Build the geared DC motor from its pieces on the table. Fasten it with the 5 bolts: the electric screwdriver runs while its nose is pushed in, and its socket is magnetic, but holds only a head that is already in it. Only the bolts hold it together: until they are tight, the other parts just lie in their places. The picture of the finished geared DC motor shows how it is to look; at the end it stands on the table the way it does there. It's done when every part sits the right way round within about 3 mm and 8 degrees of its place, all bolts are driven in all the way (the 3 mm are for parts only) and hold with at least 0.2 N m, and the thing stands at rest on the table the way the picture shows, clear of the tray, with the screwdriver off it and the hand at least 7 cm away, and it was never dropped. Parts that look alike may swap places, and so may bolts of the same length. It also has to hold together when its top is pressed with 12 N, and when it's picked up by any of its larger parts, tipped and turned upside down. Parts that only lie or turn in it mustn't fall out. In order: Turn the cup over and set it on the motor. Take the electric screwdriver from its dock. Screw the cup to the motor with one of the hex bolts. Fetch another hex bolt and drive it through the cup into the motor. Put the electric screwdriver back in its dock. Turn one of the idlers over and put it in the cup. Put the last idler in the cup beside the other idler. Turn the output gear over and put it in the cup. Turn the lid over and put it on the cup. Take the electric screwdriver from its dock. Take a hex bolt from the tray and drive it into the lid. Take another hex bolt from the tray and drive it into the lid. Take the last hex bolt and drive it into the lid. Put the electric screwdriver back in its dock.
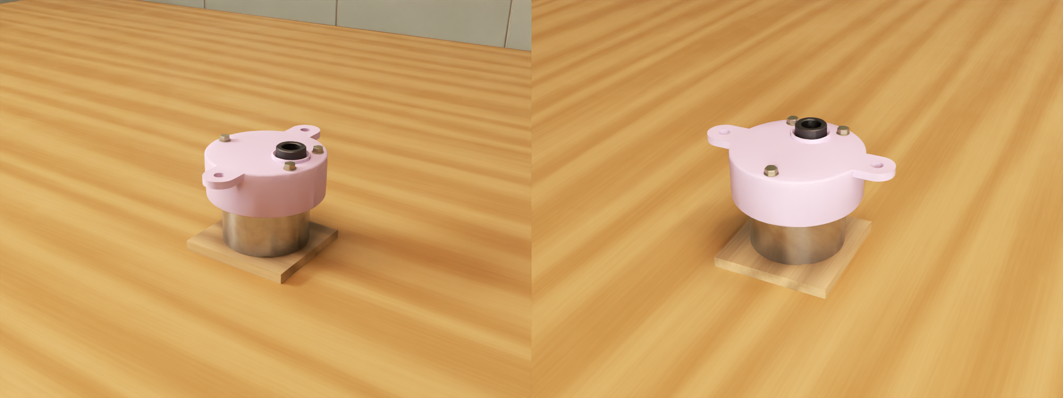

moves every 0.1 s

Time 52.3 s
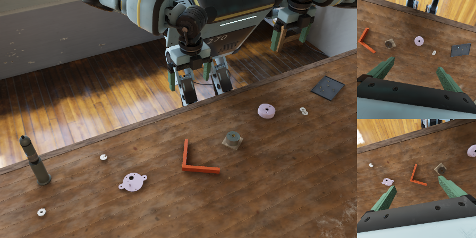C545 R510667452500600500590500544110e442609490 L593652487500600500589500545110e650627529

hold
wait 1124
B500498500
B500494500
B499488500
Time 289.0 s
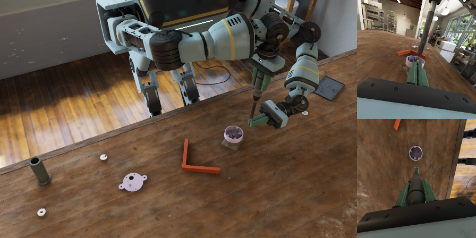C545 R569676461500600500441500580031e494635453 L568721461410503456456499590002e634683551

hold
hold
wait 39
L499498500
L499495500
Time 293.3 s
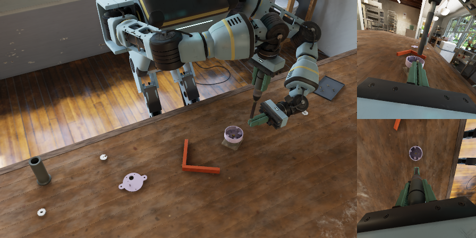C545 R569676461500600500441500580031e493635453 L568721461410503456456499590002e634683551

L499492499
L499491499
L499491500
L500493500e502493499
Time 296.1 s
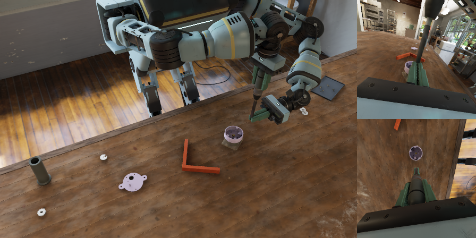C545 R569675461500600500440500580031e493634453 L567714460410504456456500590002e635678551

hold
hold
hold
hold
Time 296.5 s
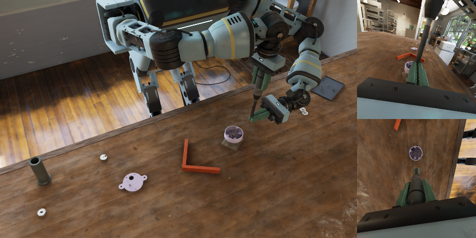C545 R569675461500600500440500580031e494634453 L567714460410504456456500590003e635678552

hold
hold
hold
hold
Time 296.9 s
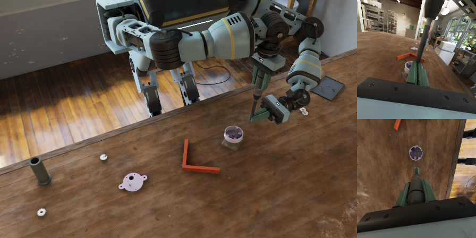C545 R569675461500600500440500580030e494634453 L568714460410504456456500590002e635678552

L500499500500500501514
L500499500500500501512
hold
hold
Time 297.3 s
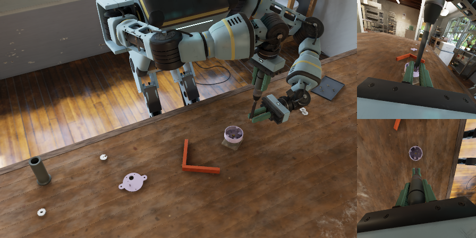C545 R569676461500600500441500580030e494635453 L568713460410503456456500590015e635678551

L500503501500500500519
L500508500
L500513500500500498536
L499517500502500494500
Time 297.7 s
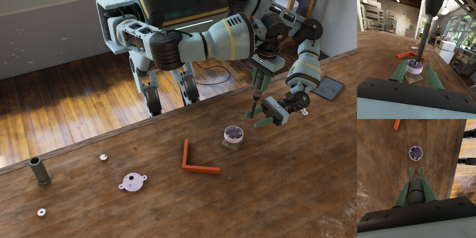C545 R569676461500600500441500580030e493635453 L567718460410505456456500590054e635680551

R499499500 L498520500505499491527
R492500498 L496522499507500487500
R484502496 L495523498507500485515
R476504494 L489518494506500486500
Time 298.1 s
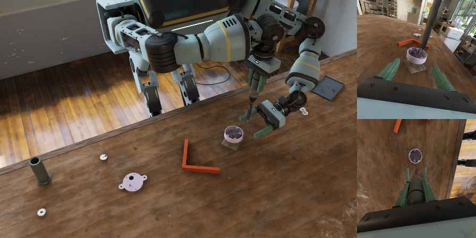C545 R564677460500600500441500580030e490635451 L566727460413526457456500590084e635676548

R472505493 L482514492505500489500e495487479
R471504492 L476507490503500494500
R472505492 L475502489501500498496
R479511494 L478500490
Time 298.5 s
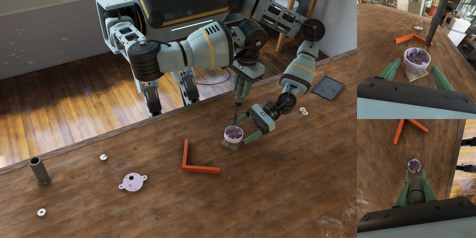C545 R552680456500600500441500580030e478638444 L555730455416534459456500590080e632673539

R487515496 L484500491
R494516498 L492500495
R498513500
R500507501500501500500
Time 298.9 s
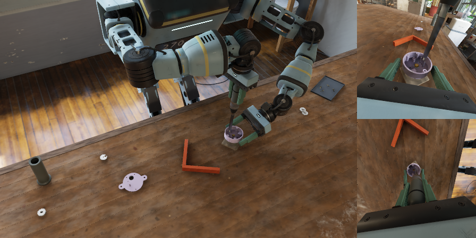C545 R550687456500600500441500581030e475642442 L552730453416534458456500590080e630674536

hold
hold
L500500500500500500481
hold
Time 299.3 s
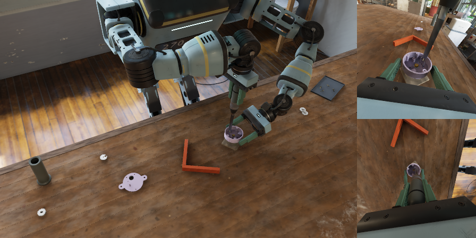C545 R550687456500600500441500581030e475642442 L552730453416534458456500590070e630674536

hold
hold
R500500500
hold
L500500500500500500504
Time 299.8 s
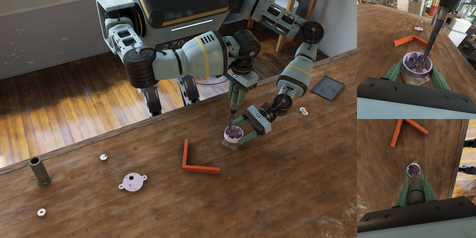C545 R550687456500600500441500581030e475642442 L552730453416534458456500590068e630674536

hold
hold
hold
hold
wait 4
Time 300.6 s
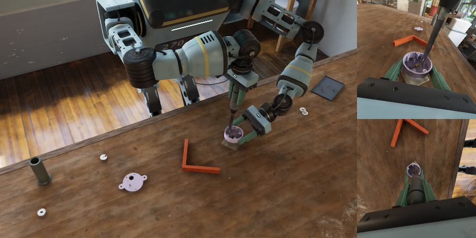C545 R550687456500600500441500581030e475642442 L552730453416534458456500590068e630674536

hold
hold
hold
hold
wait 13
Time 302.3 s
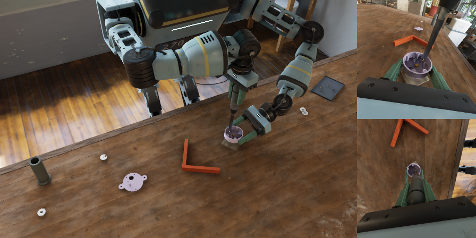C545 R550687456500600500441500581030e475642442 L552730453416534458456500590068e630674536

hold
hold
hold
hold
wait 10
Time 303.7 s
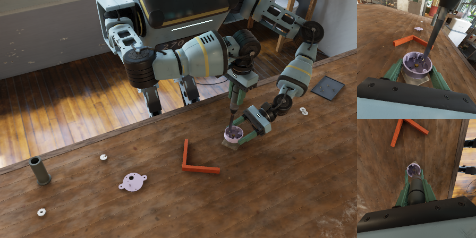C545 R550687456500600500441500581030e475642442 L552730453416534458456500590068e630674536

hold
hold
hold
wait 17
R500500500
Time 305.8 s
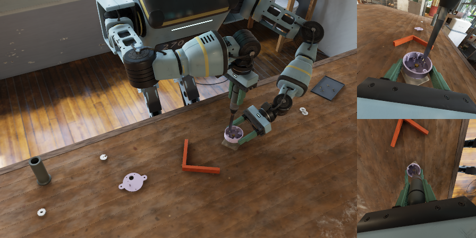C545 R550687456500600500441500581030e475642442 L552730453416534458456500590068e630674536

R499504500501500499500
R499507499
R499506499
R500504500500500499500
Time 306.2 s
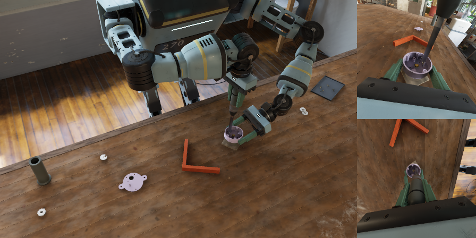C545 R550690456501600501441500581030e474644441 L552730453416534458456500590068e630674536

R500502500
hold
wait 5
R500500500
R500503500
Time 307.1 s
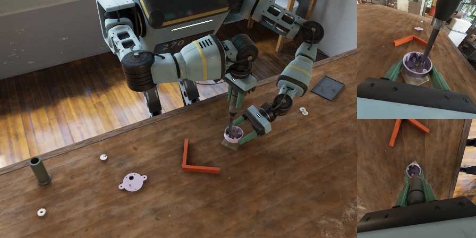C545 R550691455501600501441500581030e473645441 L552730453416534458456500590068e630674536

R500505501
R500505501
R500504500
R500506500
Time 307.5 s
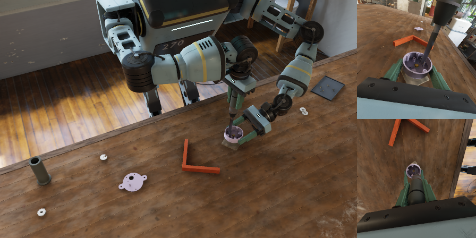C545 R549692456501600501441500581030e473645441 L552730453416534458456500590068e630674536

R500506500
R500506500
R500505500
hold
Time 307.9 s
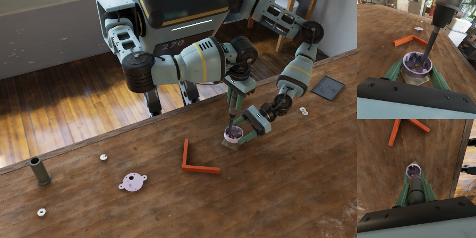C545 R549693456501600501441500581030e473646441 L552730453416534458456500590068e630674536

hold
hold
hold
R500505500
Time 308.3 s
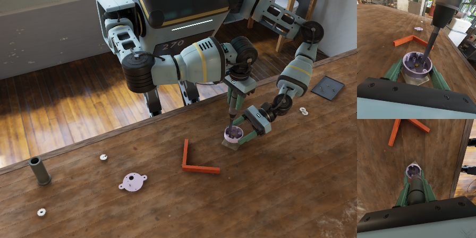C545 R549693456501600501441500581030e473646441 L552730453416534458456500590068e630674536

hold
hold
hold
hold
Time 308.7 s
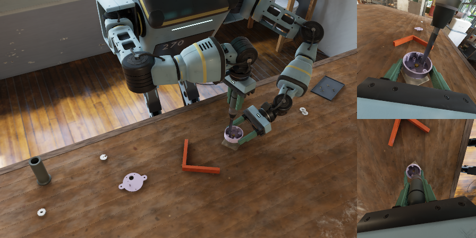C545 R549693456501600501441500581030e473646441 L552730453416534458456500590068e630674536

hold
hold
hold
hold
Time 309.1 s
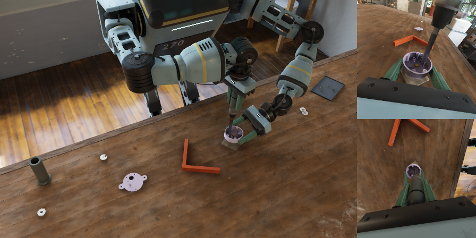C545 R549693456501600501441500581030e473646441 L552730453416534458456500590068e630674536

R500505500
hold
hold
hold
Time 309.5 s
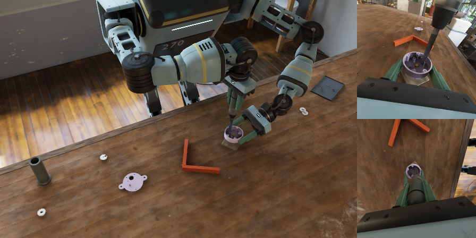C545 R549693456501600501441500581030e473646441 L552730453416534458456500590068e630674536

hold
hold
hold
hold
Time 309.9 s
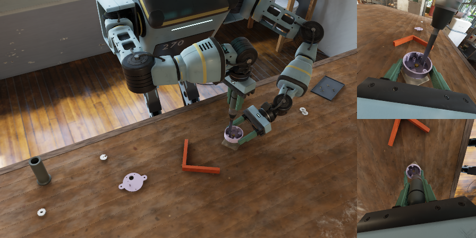C545 R549693456501600501441500581030e473646441 L552730453416534458456500590068e630674536

R500505500
hold
R500504500
hold
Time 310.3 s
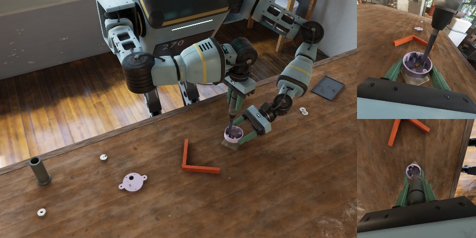C545 R549693456501600501441500581030e473646441 L552730453416534458456500590068e630674536

hold
hold
hold
hold
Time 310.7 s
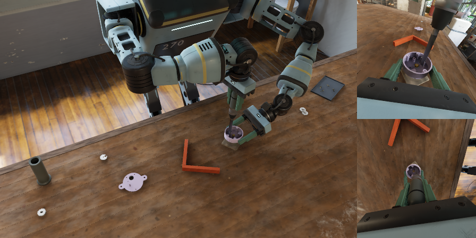C545 R549693456501600501441500581030e473646441 L552730453416534458456500590068e630674536

hold
hold
hold
hold
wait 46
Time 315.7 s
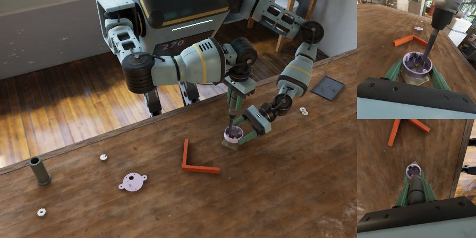C545 R549693456501600501441500581030e473646441 L552730453416534458456500590068e630674536

hold
hold
hold
hold
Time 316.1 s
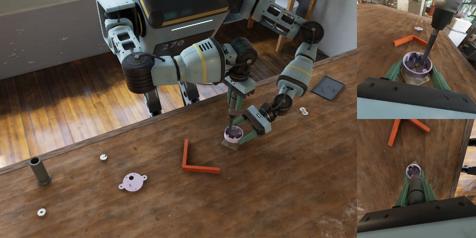C545 R549693456501600501441500581030e473646441 L552730453416534458456500590068e630674536

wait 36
R500503500
R500499500
R500493500e500493501
R500485500
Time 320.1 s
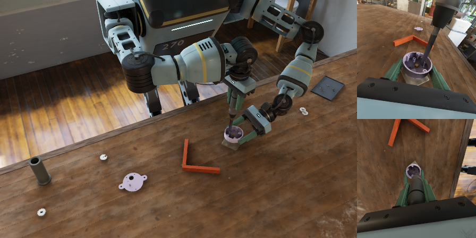C545 R549692456501600501441500581030e473645441 L552730453416534459456500590068e630674536

R499475500
R499471501 L499500501
R505468501 L499500501500500500516
R519478505
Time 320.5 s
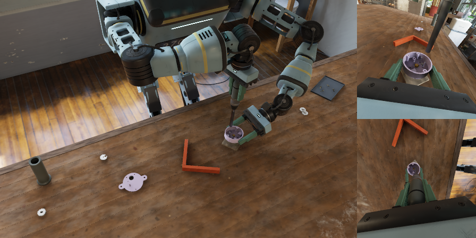C545 R550681456501600501441500581030e474639442 L553730453416534458456500590068e630674536

R533489510
R537495512e537493519
R534496510 L502500501e503499500
R525498506499500500500e524495515 L508499503
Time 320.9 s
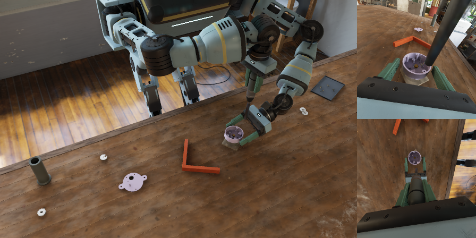C545 R565677460501600501441500581030e489637449 L553729453416533458456501590084e629673536

R515501504 L517502510
R508495502 L532493512
L538499520502499500493
L541494522506497499500
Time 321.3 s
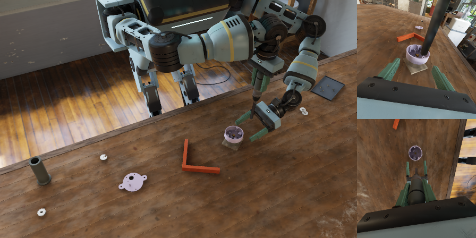C545 R569677461501600500441500581030e493636452 L565729459416534458455500589080e634671545

L540492524510495497486e518474527
Re500500500 L537491525513493496500
L534491525515492496489
L533488523515491495500e509468526
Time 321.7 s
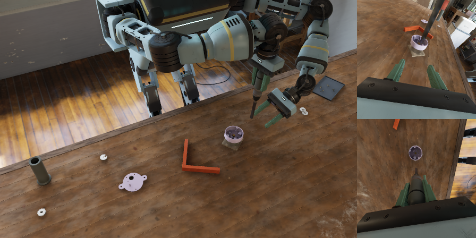C545 R569676461501600500441501581030e493635452 L581724470422546457446487583054e640657557

Re500502500 L532495526516491495490e508478529
L533490525516491495500e505481531
L534487525516491495490e503483531
L534491526516491495500e502489531
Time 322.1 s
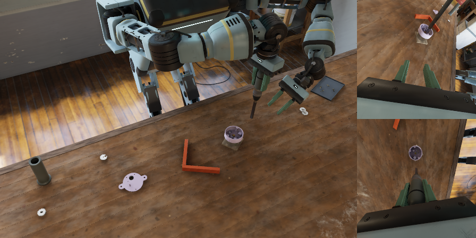C545 R569677461501600500441501581030e493635452 L595720481432561459433472569034e642649570

L534494526515491494492e500496531
L534493525515490494500e499499530
L534496526515489494494
L535497526514489494500e498506528
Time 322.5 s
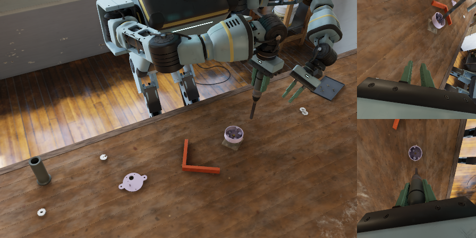C545 R569677461501600500441500581030e493637452 L610718493443574465421464550020e642648584

Re500497500 L536498526513489494495
L536500527513488494500e496508523
Re500497500 L535500526513488493497
L535504528513487493500e496512520
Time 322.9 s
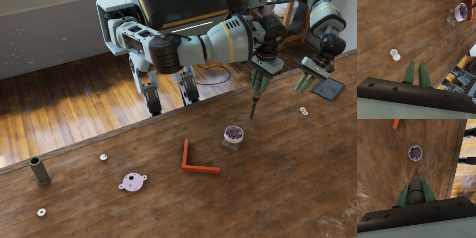C545 R568678461500600501441500581030e493637452 L625719505456585472411463528012e640651594

Re499495501 L536501524511487492500
L535508527511486492500
L536503524510486492500
L535507526510486492500e496502511
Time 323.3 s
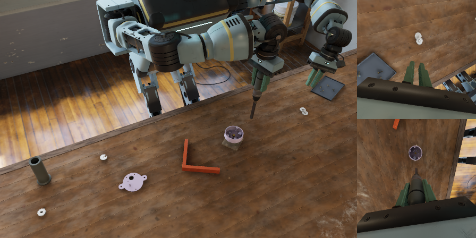C545 R569677461501600500441500581030e493636452 L641720516471593478404471503012e638654602

L535508526509486492503
L535508526509486492500
L535509526510486492496
L534508525509486491500
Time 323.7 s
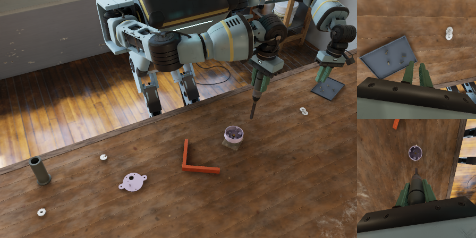C545 R569677461501600500441500581030e493636452 L656724528486598487404484479014e637656606

L533509526509486491500
L530513525509487492500
L526516520507489494500
L515518511504494496500
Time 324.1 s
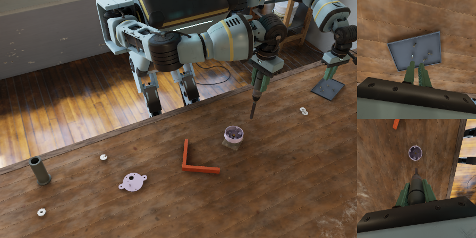C545 R569677461501600500441500581030e493635452 L669729538498600498409498460011e637656607

L506516504
L501509501
hold
hold
hold
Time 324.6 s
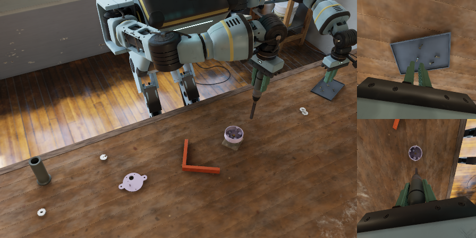C545 R569677461501600500441500581030e493635452 L670734539500600499409500458011e637656606

L500500500500499500500
hold
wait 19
L500501500500501500500
L500506499500502500500
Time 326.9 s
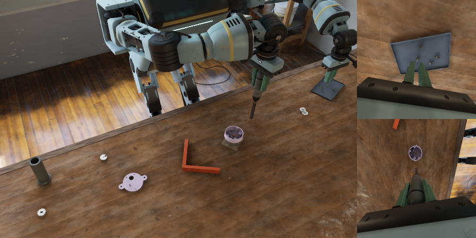C545 R569677461501600500441500581030e493635452 L670734539500600499409500458011e637656605

L500510499500502500497
L500510499
L500508499500501500500
L500504500
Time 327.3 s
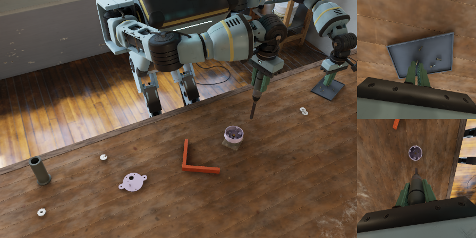C545 R569677461501600500441500581030e493635452 L670738539500600499408500460007e638656604

hold
L500499500500500500497
hold
hold
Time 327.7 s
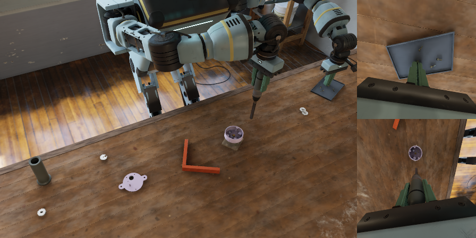C545 R569677461501600500441500581030e493635452 L670738539500600500408500460001e638656603

hold
hold
hold
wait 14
L500497500
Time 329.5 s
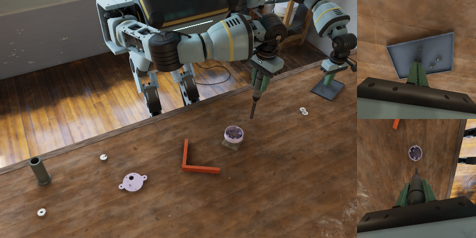C545 R569677461501600500441500581030e493635452 L670738539500600500408500460002e638656603

L500489500
L497481497499502501500
L488476491496505504500
L480476485494508507500
